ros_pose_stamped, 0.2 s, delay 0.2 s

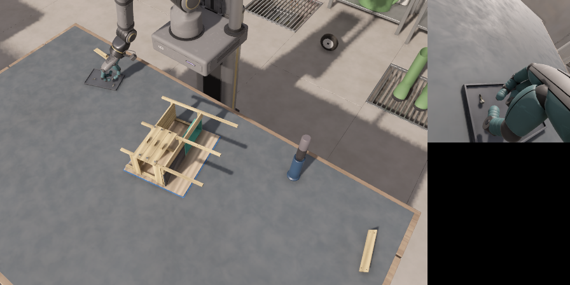R 367 -164 20, 4 8 -100, 89 -45 0, 5, tips 15 27 90, 15 52 92, 5 36 62. Base. Camera 1034 855 1138, -48 -35 -81, -60 80 1
pose: {position: {x: 0.3668, y: -0.1640, z: 0.0196}, orientation: {x: -0.850, y: -0.525, z: -0.039, w: 0.023}}
gripper: {position: 0.0049}
thumb: {thumb_x: 0.0146, thumb_y: 0.0265, thumb_z: 0.0904}
index: {index_x: 0.0148, index_y: 0.0517, index_z: 0.0918}
middle: {middle_x: 0.0053, middle_y: 0.0363, middle_z: 0.0620}
base: {forward: 0.0000, left: 0.0000, turn_left: 0.000}

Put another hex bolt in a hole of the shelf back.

pose: {position: {x: 0.3711, y: -0.1596, z: 0.0135}, orientation: {x: -0.850, y: -0.525, z: -0.039, w: 0.022}}
gripper: {position: 0.0052}
thumb: {thumb_x: 0.0141, thumb_y: 0.0268, thumb_z: 0.0905}
index: {index_x: 0.0142, index_y: 0.0523, index_z: 0.0918}
middle: {middle_x: 0.0053, middle_y: 0.0362, middle_z: 0.0624}
base: {forward: 0.0000, left: -0.0001, turn_left: 0.000}
